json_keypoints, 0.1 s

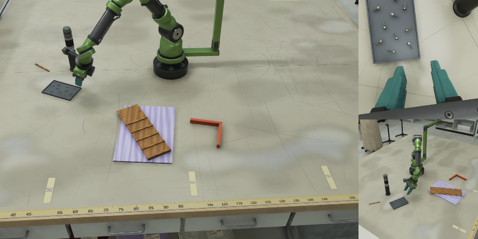R 161 -402 76, -36 -26 -89, -90 36 26, 40. Camera 1506 -97 1079, -73 7 -68, 8 100 2
{"arm": {"points": [204.7, -370.6, 183.8, 188.1, -412.9, 68.8, 134.6, -391.3, 84.1]}}

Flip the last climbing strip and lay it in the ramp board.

{"arm": {"points": [175.3, -406.8, 175.5, 150.2, -458.1, 65.9, 100.0, -429.1, 80.0]}}
